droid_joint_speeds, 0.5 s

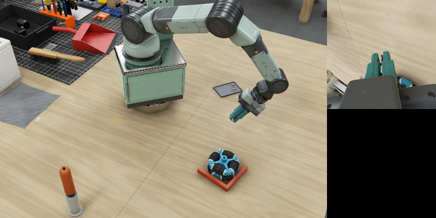R joints -37 63 23 89 -33 71 -71, 291 268 85, -16 -56 -81, 47 68 -56, 8. Camera 1254 -290 1082, -72 20 -66, 27 96 0

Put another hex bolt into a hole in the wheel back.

[-0.06, 0.01, -0.39, -0.29, -0.05, 0.03, 0.66, 0.94]
